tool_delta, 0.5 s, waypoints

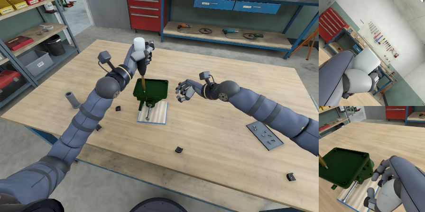R 75 456 441, -72 69 -4, -5 0 100, 6, tips 17 32 107, 18 63 108, 6 43 74, -10 40 66, -22 39 60. L -8 255 479, 95 -8 30, 31 17 -94, 0, tips 36 -63 103, 20 -35 74, 6 -33 73, -9 -29 71, -20 -27 69. Base. Head 7 50. Camera 638, 0 77 64, 100 0 0

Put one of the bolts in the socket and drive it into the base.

R500500500t500500500i500500500m500501500r500500500l500500499 L503500498500499500500t499490494i501491477m499490476r498488475l498488479 B500500500
